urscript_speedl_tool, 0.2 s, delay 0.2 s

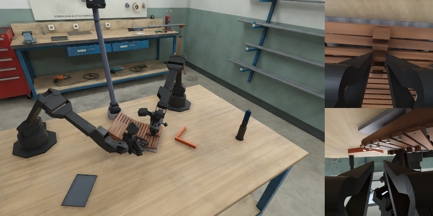R -56 677 711, 71 39 58, -63 0 77, 14. L -28 701 811, -23 97 4, -18 0 -98, 17. Camera 751, 2 54 84, 100 -4 0

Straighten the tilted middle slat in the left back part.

speedl(in_tool([0.000, 0.000, 0.000, 0.00, 0.00, 0.00]), a=5) # right
rq_move(202) # right
speedl(in_tool([0.000, 0.000, 0.000, 0.00, 0.00, 0.00]), a=5) # left
rq_move(208) # left
